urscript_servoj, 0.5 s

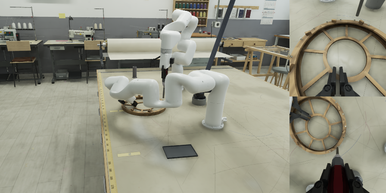R joints 31 -23 24 139 9 63 83, 259 -36 219, 1 -1 -100, -56 -83 0, 32. L joints -24 86 78 84 -39 82 -99, 481 5 34, -62 -36 -70, -50 87 0, 7. Camera 728 1462 645, -20 -91 -35, -98 21 2
servoj([0.5354, -0.4072, 0.4103, 2.4339, 0.1572, 1.0951, 1.4402]) # right
rq_move(164) # right
servoj([-0.4219, 1.4992, 1.3577, 1.4716, -0.6771, 1.4380, -1.7312]) # left
rq_move(235) # left

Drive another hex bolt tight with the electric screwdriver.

servoj([0.5354, -0.4080, 0.4097, 2.4313, 0.1571, 1.0983, 1.4401]) # right
rq_move(255) # right
servoj([-0.4220, 1.5044, 1.3465, 1.4754, -0.6863, 1.4293, -1.7330]) # left
rq_move(231) # left
